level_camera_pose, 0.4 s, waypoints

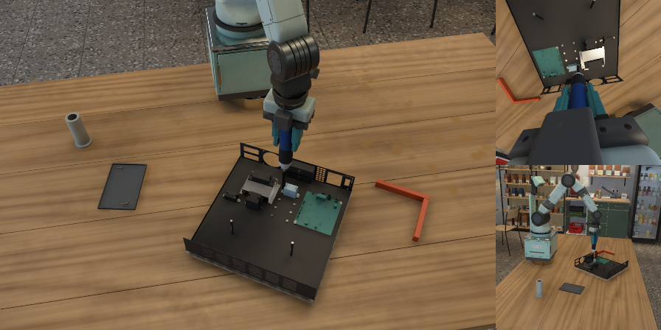R 70 686 644, 0 100 1, -92 0 40, 32. Camera 892, -2 76 64, 100 2 0
R517671411500600501408500540032

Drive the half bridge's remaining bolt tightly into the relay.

R517671411500600501408500540001
